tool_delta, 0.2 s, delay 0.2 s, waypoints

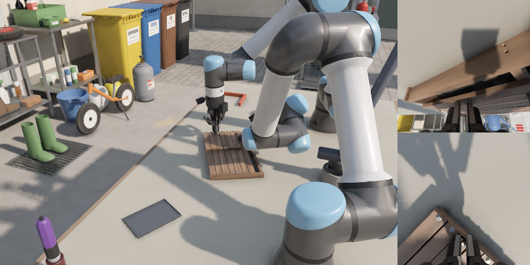R 62 640 1258, 5 100 5, 67 -7 74, 6. L 169 643 1179, -58 68 45, -61 1 -80, 8. Camera 1454, -1 47 88, 100 2 0

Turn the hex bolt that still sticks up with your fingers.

R500501504500500499494 L512501510500503501501
